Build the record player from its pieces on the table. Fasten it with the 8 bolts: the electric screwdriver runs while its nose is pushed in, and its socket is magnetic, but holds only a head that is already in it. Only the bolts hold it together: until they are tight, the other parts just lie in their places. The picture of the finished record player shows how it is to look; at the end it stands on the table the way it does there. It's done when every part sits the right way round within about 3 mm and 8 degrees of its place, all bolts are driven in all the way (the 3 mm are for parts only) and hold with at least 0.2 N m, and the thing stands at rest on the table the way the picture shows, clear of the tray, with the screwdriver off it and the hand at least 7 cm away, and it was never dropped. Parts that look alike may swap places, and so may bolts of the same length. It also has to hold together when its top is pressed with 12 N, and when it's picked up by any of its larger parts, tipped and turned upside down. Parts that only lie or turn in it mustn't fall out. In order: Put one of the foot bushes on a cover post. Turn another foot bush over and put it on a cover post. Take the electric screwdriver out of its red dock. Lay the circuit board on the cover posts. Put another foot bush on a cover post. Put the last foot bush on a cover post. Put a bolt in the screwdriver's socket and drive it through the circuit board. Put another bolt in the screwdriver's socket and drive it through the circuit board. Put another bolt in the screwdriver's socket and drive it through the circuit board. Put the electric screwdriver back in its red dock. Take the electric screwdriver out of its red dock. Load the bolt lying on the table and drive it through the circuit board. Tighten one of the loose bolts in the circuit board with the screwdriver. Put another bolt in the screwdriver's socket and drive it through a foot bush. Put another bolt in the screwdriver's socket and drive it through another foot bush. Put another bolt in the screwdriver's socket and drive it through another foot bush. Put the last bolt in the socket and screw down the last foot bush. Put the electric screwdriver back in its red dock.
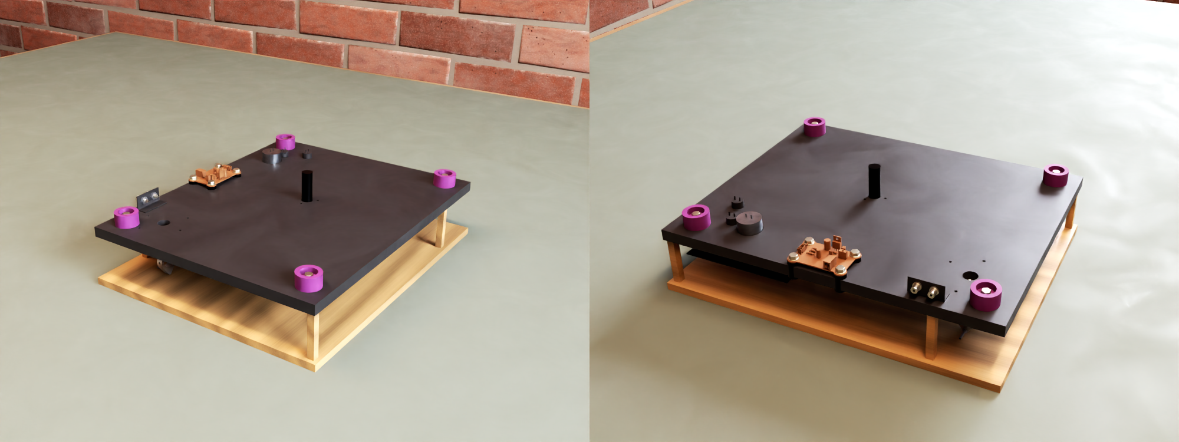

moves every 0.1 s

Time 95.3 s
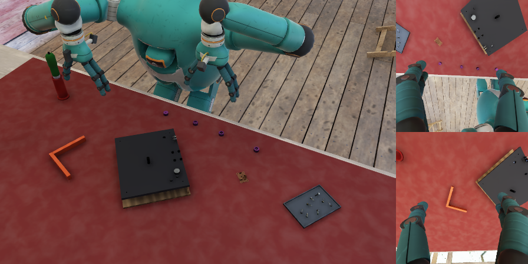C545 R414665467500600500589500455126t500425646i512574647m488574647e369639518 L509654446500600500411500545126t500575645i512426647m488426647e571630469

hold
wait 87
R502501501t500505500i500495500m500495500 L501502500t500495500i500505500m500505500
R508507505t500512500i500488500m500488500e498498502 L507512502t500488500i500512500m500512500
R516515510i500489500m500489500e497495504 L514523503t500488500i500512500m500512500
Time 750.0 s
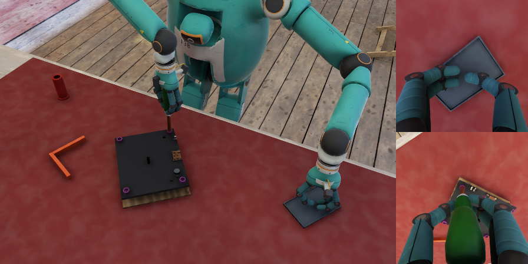C545 R476688464498600498567500426019t500482645i512519646m488516646e429592509 L588725393496598480402500522007t500513629i512488630m488488631e622654471

hold
hold
hold
hold
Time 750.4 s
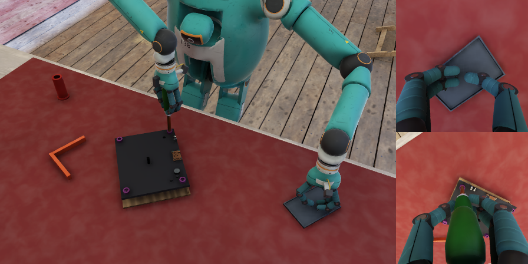C545 R476688464498600498567500425019t500482645i512519646m488516646e429592509 L588725393496598480402500521007t500513629i512488630m488488631e622654471

hold
hold
hold
hold
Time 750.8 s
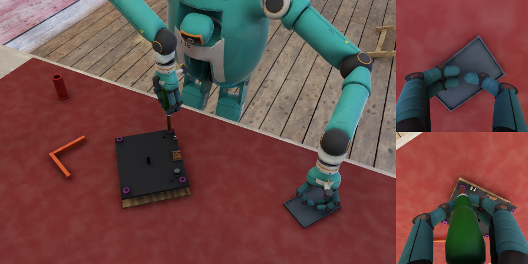C545 R476688464498600498567500425019t500482645i512519646m488516646e429592509 L588725393496598480402500521007t500513629i512488630m488488631e622654471

R500503501 L502496501502504499500t500498500m500501500e500500500
R500500501 L507487504504513497500t500496498i500502499m500502499
R500498500501497500500e501498501 L511484507507522495500t500496498i500503499m500503499
R500498500500491500500 L514490510509529494500t500500501i500501500m500501500
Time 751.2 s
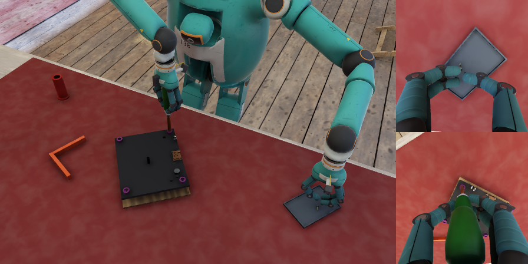C545 R476686464498600498569500428019t500482645i512519646m488516646e429591509 L591720396497599488411503545002t500509628i512490629m488490630e622651470

R500499500500491500500 L515501511510530495500i500500501
R500499500501498500500 L513512510509526496500t500502501
R500497500501503500500 L509513506506519498500
R501493500 L504508503503509499500
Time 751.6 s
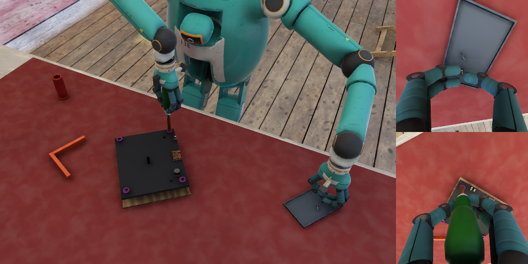C545 R476686464498600498571500430019t500482645i512519646m488516646e429591509 L596724399500600500431500572004t500511629i512490630m488490630e621650469

R500491500500501500500
hold
hold
R501500500
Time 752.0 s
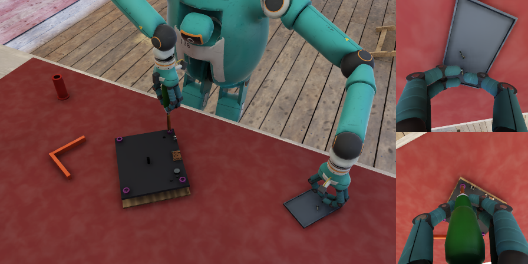C545 R476684464498600498571500430019t500482645i512519646m488516646e428590510 L596724399500600500431500573004t500511629i512490631m488490630e620650469

hold
hold
L500500501
hold
hold
hold
hold
hold
hold
Rm500484493
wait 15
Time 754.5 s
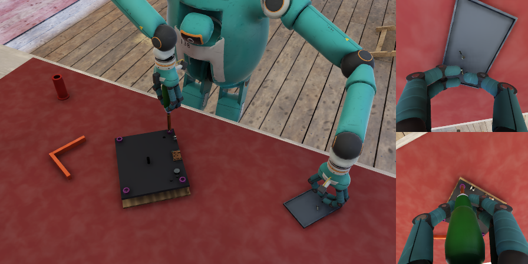C545 R476684464498600498571500430019t500482645i512519646m488516646e428590510 L596724400500600500431500573004t500511629i512490631m488490630e620650469

hold
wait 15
L498501497500503500500
L493503493500508500500
L490504491500511500500
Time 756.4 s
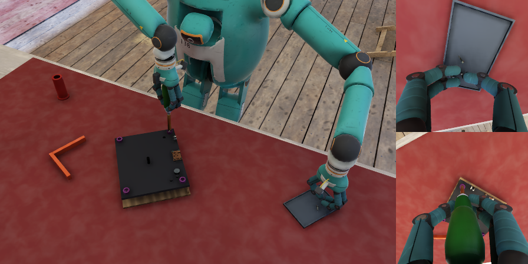C545 R476684464498600498571500430019t500482645i512519646m488516646e428590510 L594725398500600500437500578004t500511629i512490631m488490630e619651467

L491504490500512500500
L491505489500512500500
L491505489500513500500
L493506493500510500500
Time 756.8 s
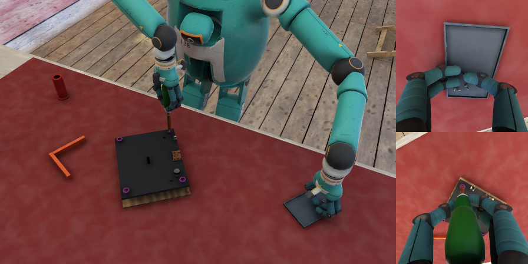C545 R476684464498600498571500430019t500482645i512519646m488516646e428590510 L590727393500600500453500588004t500511629i512490631m488490630e612653463

L497506497
L500506499
L501505500
hold
